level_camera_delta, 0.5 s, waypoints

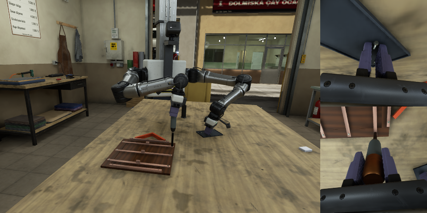R 76 271 920, -18 98 1, 1 -1 100, 30. L 324 455 1126, -22 96 15, -58 -1 -82, 12. Base. Camera 1235, 1 25 97, 100 -2 0

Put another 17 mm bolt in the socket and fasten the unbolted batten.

R500504500500500500470 L500501500500500500488 B500500500
